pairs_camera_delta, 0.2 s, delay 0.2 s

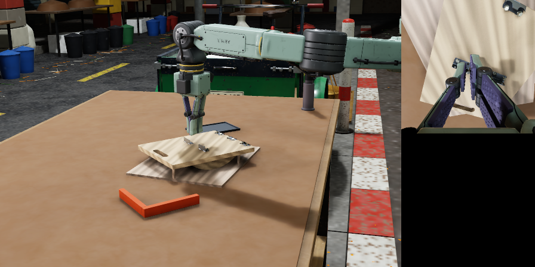R -20 -17 1481, 2 96 28, 80 15 -58, 6. Base. Camera 483, -2 -96 -28

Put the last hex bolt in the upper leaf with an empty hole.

position x=+0 y=+14 z=+4 rotation rx=+0.0 ry=+1.9 rz=+0.6 grip=-5 | base forward=+0 left=+0 turn_left=+0.0
